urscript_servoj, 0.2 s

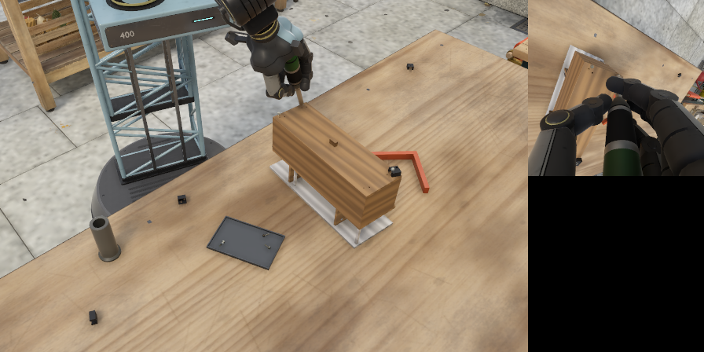R joints 21 27 38 117 16 47 -125, 561 225 1023, -20 44 -88, -57 68 47, 20, tips 0 -17 176, 30 -5 174, 0 25 178, -30 -1 176. Torso joints 504. Base. Camera 1377 -184 1638, -65 28 -71, 39 92 0
servoj([0.3625, 0.4799, 0.6671, 2.0372, 0.2829, 0.8219, -2.1772])
rq_move(222)
set_thumb([0.000, -0.017, 0.176])
set_index([0.030, -0.005, 0.174])
set_middle([0.000, 0.025, 0.178])
set_ring([-0.030, -0.001, 0.176])
set_torso([0.504])
set_base([0.000, 0.000, 0.0000])

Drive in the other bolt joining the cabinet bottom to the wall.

servoj([0.3648, 0.4728, 0.6679, 2.0314, 0.2825, 0.8331, -2.1742])
rq_move(247)
set_thumb([0.000, -0.004, 0.170])
set_index([0.030, -0.004, 0.174])
set_middle([0.000, 0.008, 0.171])
set_ring([-0.030, -0.006, 0.174])
set_base([0.000, 0.000, -0.0002])
